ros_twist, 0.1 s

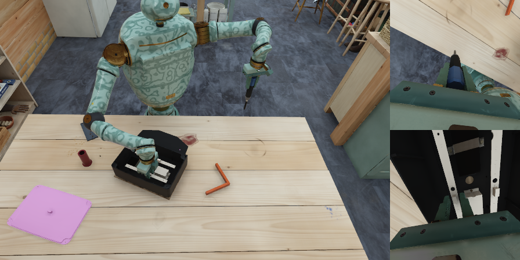R 498 -304 63, 1 -2 -100, -58 82 -2, 24. L 444 310 320, 0 0 -100, -26 -97 0, 27. Base. Camera 1092 -473 1083, -53 37 -76, 53 85 4

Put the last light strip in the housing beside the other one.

right_twist: {linear: {x: -0.002, y: 0.002, z: 0.055}, angular: {x: 0.00, y: 0.00, z: 0.00}}
right_gripper: {position: 0.024}
left_twist: {linear: {x: 0.000, y: 0.000, z: 0.000}, angular: {x: 0.00, y: 0.00, z: 0.00}}
left_gripper: {position: 0.000}
cmd_vel: {linear: {x: 0.000, y: 0.000}, angular: {z: 0.00}}
